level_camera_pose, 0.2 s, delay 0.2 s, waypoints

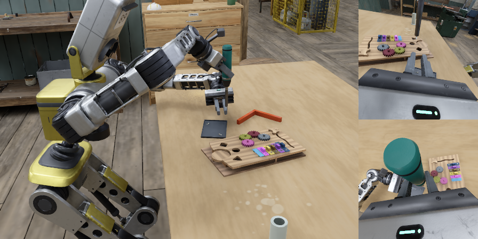R 151 428 1250, 64 70 31, 43 0 -90, 33. L 139 595 1291, 1 23 -97, -100 7 0, 16. Base. Camera 691, -2 43 90, 100 4 0
R538607563564570531543500410033 L535649573501523403400507500016 B500500500

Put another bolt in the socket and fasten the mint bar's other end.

R548608551565570531543500410001 L534650573501541409404526511016
